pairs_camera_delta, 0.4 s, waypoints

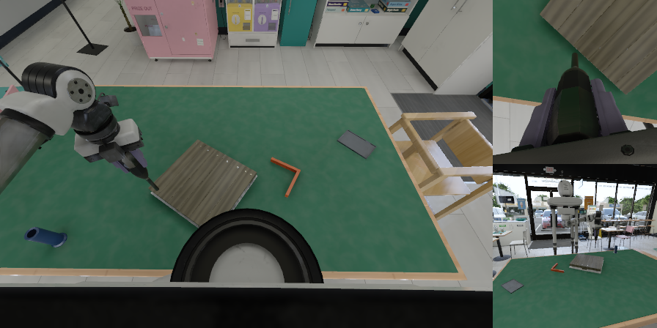R -286 2 485, 1 54 84, 92 -33 21, 34. Base. Camera 702, 0 -53 -85

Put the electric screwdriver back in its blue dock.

position x=-140 y=+41 z=-26 rotation rx=+0.0 ry=-13.8 rz=-21.2 grip=-10
